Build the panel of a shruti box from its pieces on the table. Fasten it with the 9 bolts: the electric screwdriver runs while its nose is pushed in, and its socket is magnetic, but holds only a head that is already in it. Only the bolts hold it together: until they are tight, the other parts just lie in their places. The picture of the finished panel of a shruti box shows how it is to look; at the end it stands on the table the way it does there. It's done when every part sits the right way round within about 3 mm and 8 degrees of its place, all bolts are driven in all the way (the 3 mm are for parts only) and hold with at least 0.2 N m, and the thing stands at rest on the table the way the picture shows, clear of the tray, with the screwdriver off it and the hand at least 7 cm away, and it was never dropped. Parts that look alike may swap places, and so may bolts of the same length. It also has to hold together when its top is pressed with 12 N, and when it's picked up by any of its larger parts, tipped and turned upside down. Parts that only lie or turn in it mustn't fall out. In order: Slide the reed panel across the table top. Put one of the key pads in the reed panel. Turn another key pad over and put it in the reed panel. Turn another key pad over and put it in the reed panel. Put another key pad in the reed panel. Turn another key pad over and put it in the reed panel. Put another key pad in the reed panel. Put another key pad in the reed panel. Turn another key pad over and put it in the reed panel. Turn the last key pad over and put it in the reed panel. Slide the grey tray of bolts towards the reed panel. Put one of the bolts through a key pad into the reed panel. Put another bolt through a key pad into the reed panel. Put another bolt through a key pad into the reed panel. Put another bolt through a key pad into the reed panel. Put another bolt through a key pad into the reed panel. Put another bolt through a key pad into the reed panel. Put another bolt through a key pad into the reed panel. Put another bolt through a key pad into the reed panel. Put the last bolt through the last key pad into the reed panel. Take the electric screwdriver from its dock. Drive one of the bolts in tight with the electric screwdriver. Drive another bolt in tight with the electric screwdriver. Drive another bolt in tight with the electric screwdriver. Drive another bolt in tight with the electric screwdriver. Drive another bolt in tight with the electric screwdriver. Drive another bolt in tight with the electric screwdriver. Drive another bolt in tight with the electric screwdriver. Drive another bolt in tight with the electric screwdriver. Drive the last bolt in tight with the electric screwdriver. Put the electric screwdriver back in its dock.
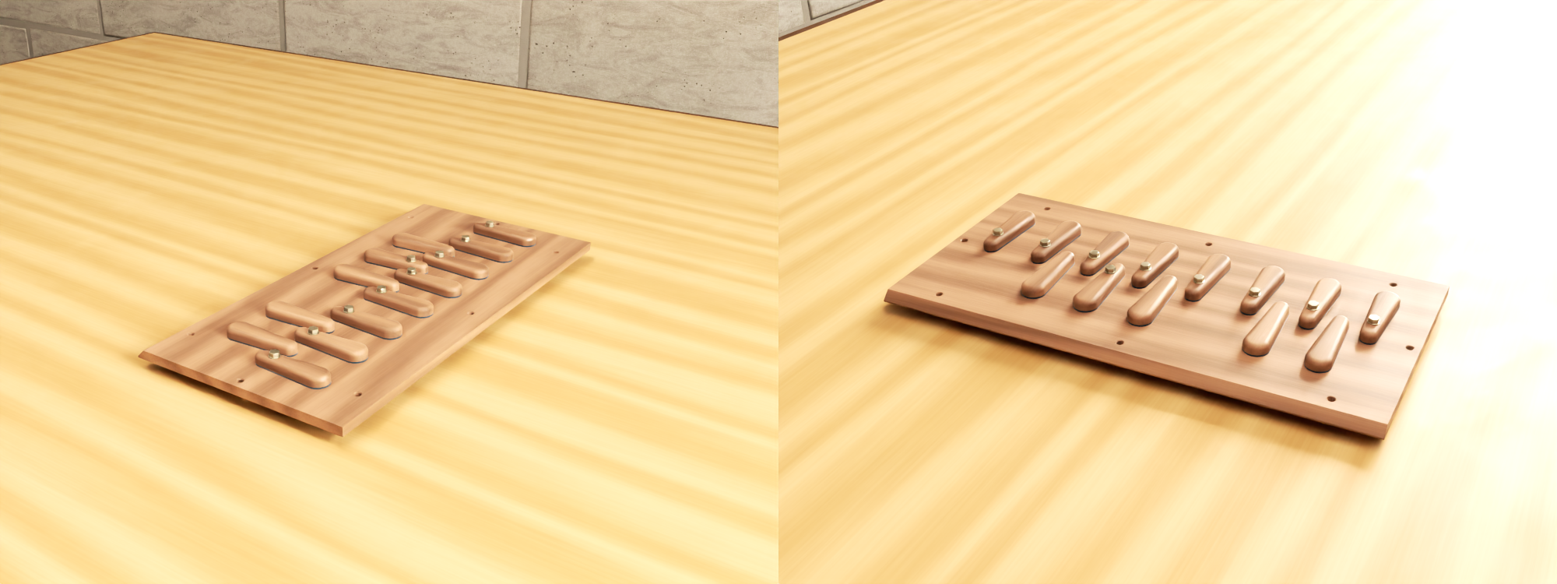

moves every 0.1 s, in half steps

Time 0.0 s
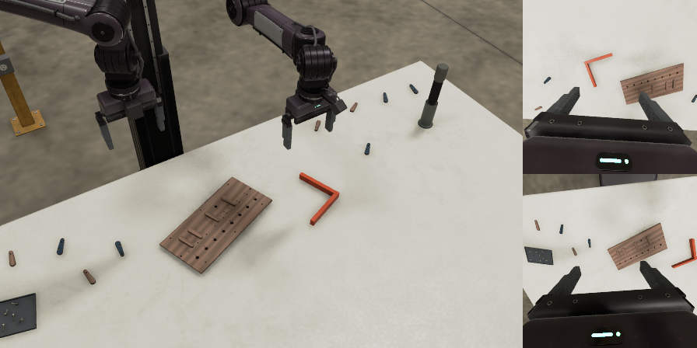C547 R431700464500600500586500551110e361610474 L529716480500600500414500449110e491673561

R499498503 L500498504
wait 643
L503500501499500498500
L509504500497504495500
L518510500496508491500
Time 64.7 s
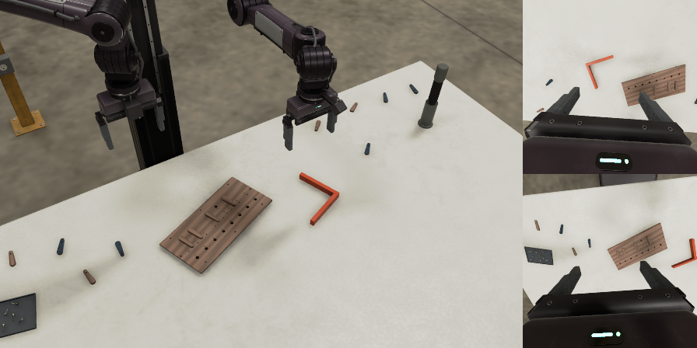C547 R430700464500600500586500551110e361610474 L530716479502600499413501450110e492673561

L526516499494510487500
L534522497491514482500
L539528497491520478500
L542536500490526476500
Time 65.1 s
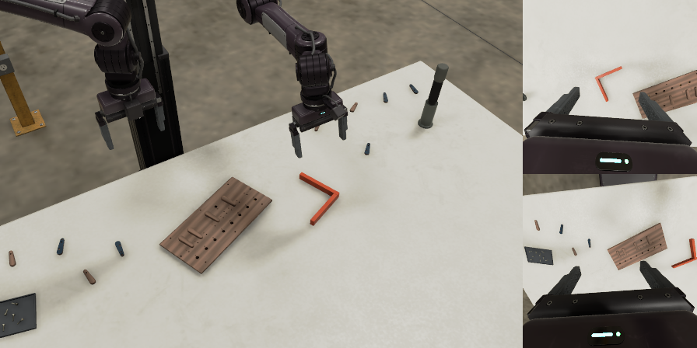C547 R431700464500600500586500551110e361610474 L538723478517598492408513462110e497674566

L544544503490532474500
L542552509493538472500
L534546506496548473500
L516518488498564472500
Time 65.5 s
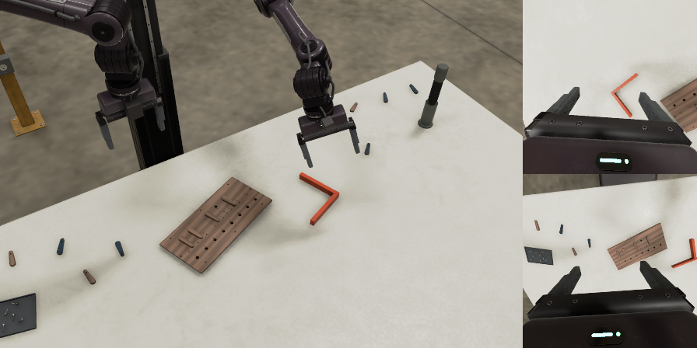C547 R431700464500600500586500551110e361610474 L547733478532592479405532493110e507674575

L493486468500578469500
L477476462506588466500
L466484472511592463500
L463496487516594464500
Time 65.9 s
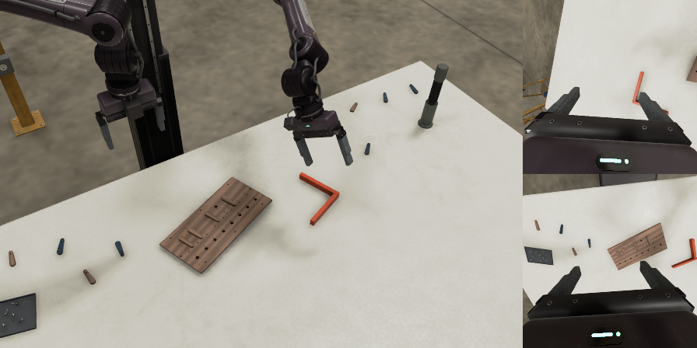C547 R431700464500600500586500551110e361610474 L541730471536585461435553554110e518669579

L461510508521592465500e546460509
L463526529527590469500
L467542551529588473500e540460514
L469554573532586478500e542458518
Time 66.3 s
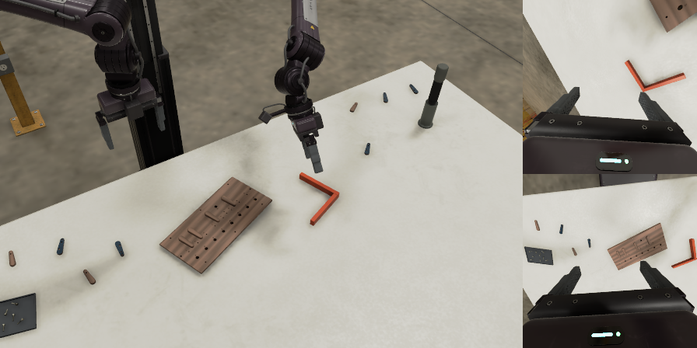C547 R431700464500600500586500551110e361610474 L533737478526586457500545589110e528660584

L476560594535580481500e536462520
L481560609536574487500e530466521
L486558618536568492500e527466520
L489556625534562497500e523468520
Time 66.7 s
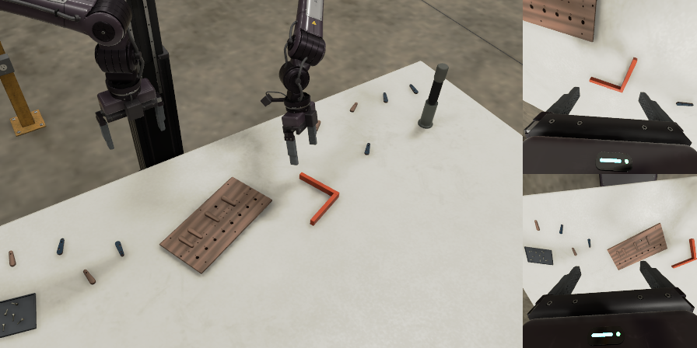C547 R431700464500600500586500551110e361610474 L530751503514595471553518583110e535652590

L493550628533554500500e519472520
L497540623530546503500
R499500503 L497532617527540505500e514478515
L495524605525532506500
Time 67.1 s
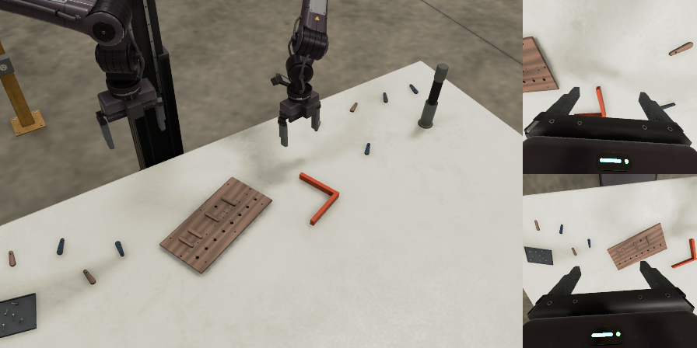C547 R431700464500600500586500551110e361610473 L529760530505599489578503562110e540646596

L498516588520524506500e508484507
L495512569516520506500
L498506550511514504500
L497502530506506504500
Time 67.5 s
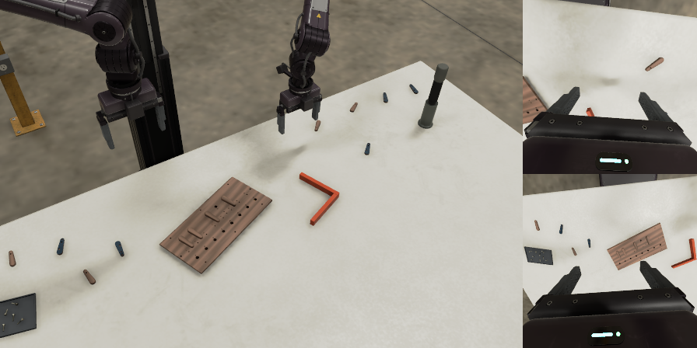C547 R431700464500600500586500551110e361610473 L528762543500600499586500551110e541643599

hold
hold
hold
hold
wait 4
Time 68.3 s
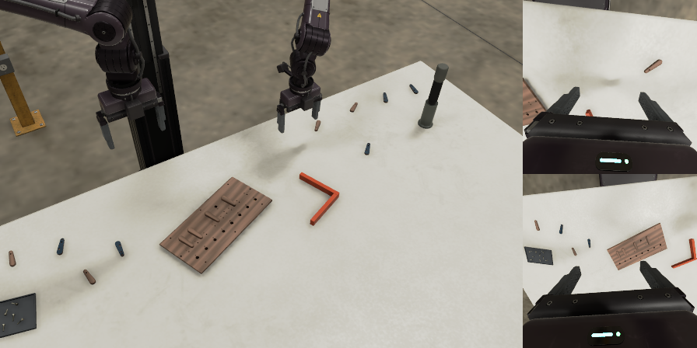C547 R431700464500600500586500551110e361610473 L528762544499600500586501551110e541643599

hold
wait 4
Re503512501 Le504508500
R498496501
Re501516502 L497496504e506514504
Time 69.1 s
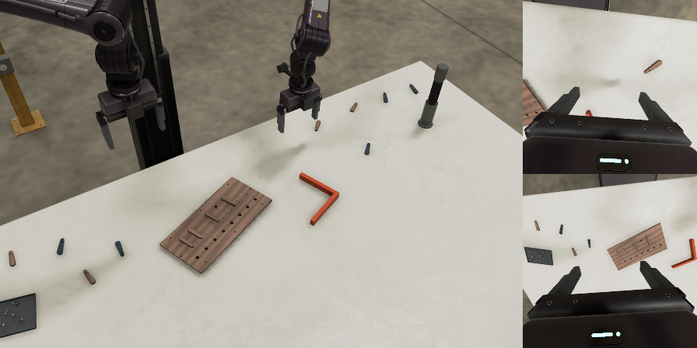C547 R431700464500600500586500550110e361612474 L528762544499600500586501551110e542644600

Le505516506
Re503520501 L499498503e505520506
Re503518501 L500496500500502500500e504518505
Re503520501 Le504520505
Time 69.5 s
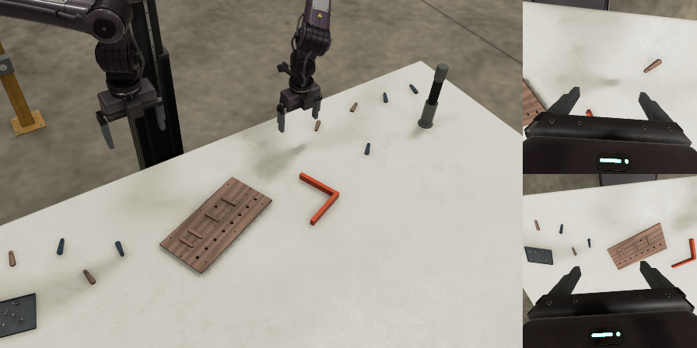C547 R431700464500600500586500551110e360616474 L529762544500600500586501551110e543647602

Re503520501 Le504522505
Le505524506
Le505524506
Re505500506 Le503526507
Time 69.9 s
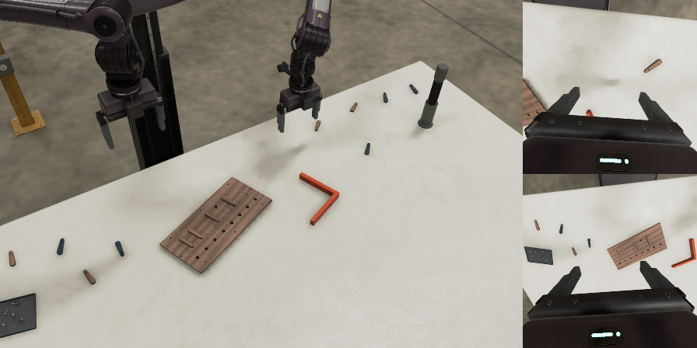C547 R431700464500600500586500551110e359620475 L528762544499600500586501551110e545652605

Le503528507
Re504502509 Le503528505
Le503530505
Re506504513 Le503530505
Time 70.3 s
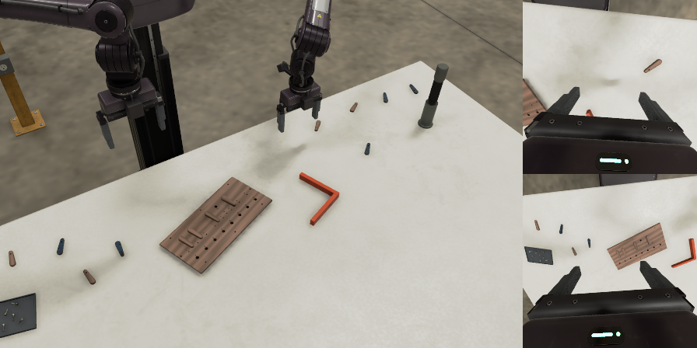C547 R431700464500600500586500551110e359621477 L528762544499600500586501551110e545658608

Re505502515 Le503530505
Re505506515 Le502530504
Re507510514 Le504530503
Re507508514 Le502530504
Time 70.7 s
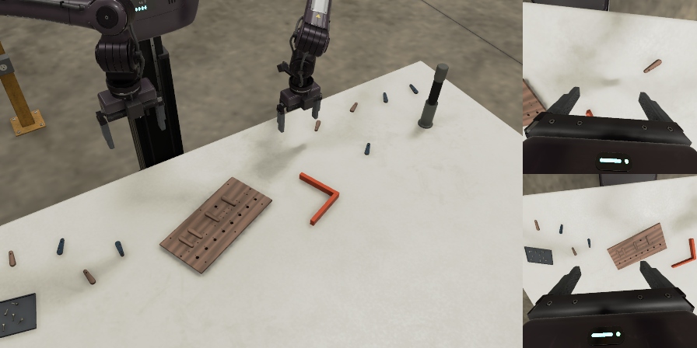C547 R431700464500600500586500551110e360622480 L528762544499600500586501551110e546664610

Re508508516 Le501530502
Re508510516 Le503530501
L498500501e502528499
R496500502e507508514 Le502528499
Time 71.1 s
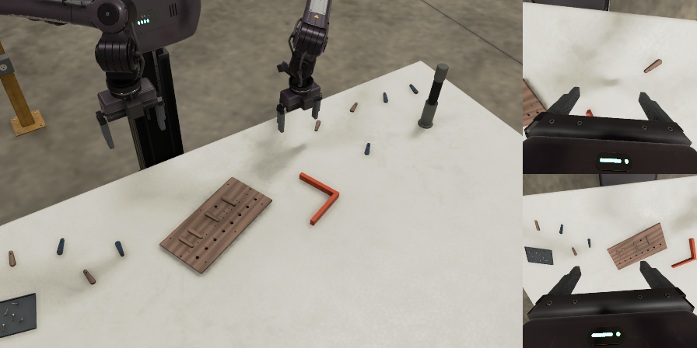C547 R431700464500600500586500550110e360625484 L528762544499600500586501551110e546670612

Le500526500
Re509506514 Le502522499
Le501520497
Re509506514 L498500501e501520497
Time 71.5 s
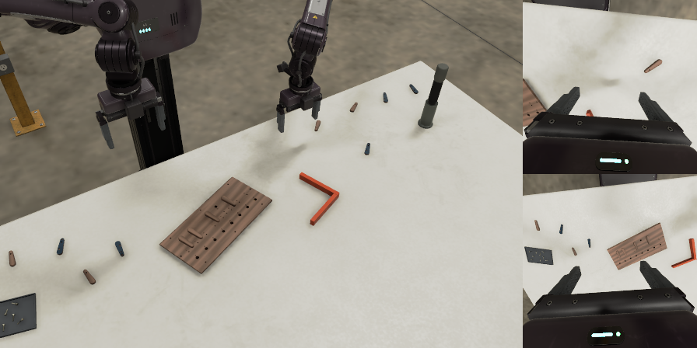C547 R431700464500600500586500550110e360626487 L528762544499600500586501551110e546675613

hold
Re509506509 Le501516497
hold
R496502502
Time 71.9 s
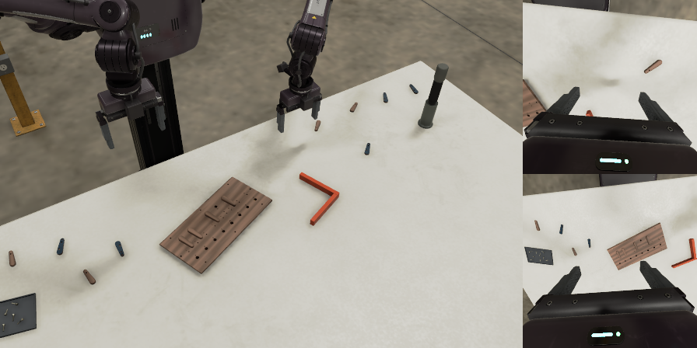C547 R431700464500600500586500550110e361627489 L528762544499600500586501551110e546678613

Le500508496
hold
hold
hold
hold
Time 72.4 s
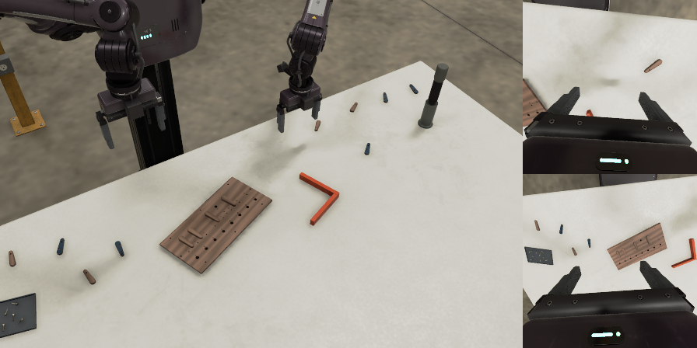C547 R431700464500600500586500550110e361627489 L528762544499600500586501551110e546679613

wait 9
R498500501500498500500
R500502500500492500500
R504506500500488500500
R505508497498482501500
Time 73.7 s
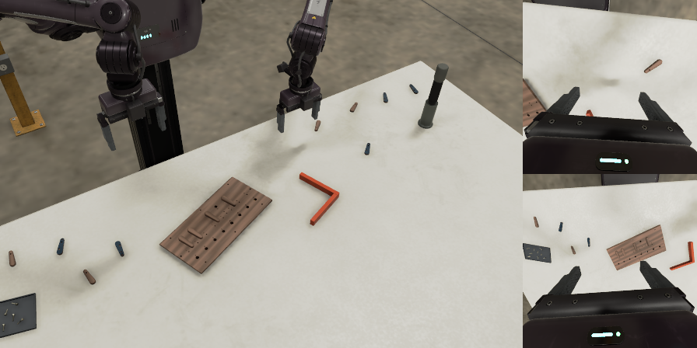C547 R432701464500600500584500555110e362627489 L528762544499600500586501551110e546679613

R505512497498476501500
R507514497498470501500
R511516495500464500500e520514490
R513518494500460500500
